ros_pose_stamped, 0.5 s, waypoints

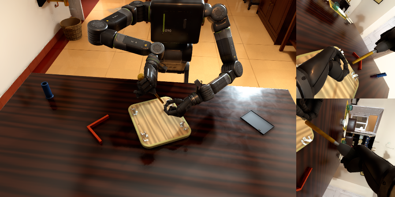R 548 -159 262, 47 -69 -55, 85 53 5, 0, tips 16 52 119, 25 51 126, 5 39 119, -10 38 73, -22 36 70. L 498 -38 138, -19 -95 -23, -97 14 21, 0, tips 18 -40 106, 19 -53 108, 6 -45 64, -10 -43 57, -22 -41 52. Base. Camera 1299 -29 943, -73 -8 -68, -10 99 -1
right_pose: {position: {x: 0.5478, y: -0.1588, z: 0.2621}, orientation: {x: 0.436, y: 0.764, z: -0.210, w: 0.426}}
right_gripper: {position: 0.0000}
right_thumb: {thumb_x: 0.0161, thumb_y: 0.0521, thumb_z: 0.1191}
right_index: {index_x: 0.0247, index_y: 0.0506, index_z: 0.1258}
right_middle: {middle_x: 0.0050, middle_y: 0.0388, middle_z: 0.1192}
right_ring: {ring_x: -0.0098, ring_y: 0.0382, ring_z: 0.0731}
right_little: {little_x: -0.0218, little_y: 0.0365, little_z: 0.0704}
left_pose: {position: {x: 0.4976, y: -0.0376, z: 0.1376}, orientation: {x: 0.560, y: -0.551, z: 0.339, w: 0.519}}
left_gripper: {position: 0.0000}
left_thumb: {thumb_x: 0.0179, thumb_y: -0.0401, thumb_z: 0.1060}
left_index: {index_x: 0.0190, index_y: -0.0529, index_z: 0.1075}
left_middle: {middle_x: 0.0063, middle_y: -0.0446, middle_z: 0.0643}
left_ring: {ring_x: -0.0100, ring_y: -0.0425, ring_z: 0.0573}
left_little: {little_x: -0.0217, little_y: -0.0414, little_z: 0.0522}
base: {forward: 0.0000, left: 0.0000, turn_left: 0.000}

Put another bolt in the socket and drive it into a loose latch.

right_pose: {position: {x: 0.5350, y: -0.1485, z: 0.2597}, orientation: {x: 0.440, y: 0.764, z: -0.207, w: 0.424}}
right_thumb: {thumb_x: 0.0273, thumb_y: 0.0692, thumb_z: 0.1090}
right_index: {index_x: 0.0177, index_y: 0.0303, index_z: 0.1161}
right_middle: {middle_x: 0.0050, middle_y: 0.0376, middle_z: 0.1185}
right_ring: {ring_x: -0.0100, ring_y: 0.0399, ring_z: 0.0656}
right_little: {little_x: -0.0214, little_y: 0.0387, little_z: 0.0596}
left_pose: {position: {x: 0.4848, y: -0.0251, z: 0.1285}, orientation: {x: 0.560, y: -0.551, z: 0.339, w: 0.518}}
left_thumb: {thumb_x: 0.0180, thumb_y: -0.0421, thumb_z: 0.1050}
left_index: {index_x: 0.0195, index_y: -0.0491, index_z: 0.1054}
left_middle: {middle_x: 0.0063, middle_y: -0.0447, middle_z: 0.0642}
left_ring: {ring_x: -0.0107, ring_y: -0.0422, ring_z: 0.0576}
left_little: {little_x: -0.0213, little_y: -0.0414, little_z: 0.0521}
base: {forward: 0.0000, left: 0.0001, turn_left: 0.000}
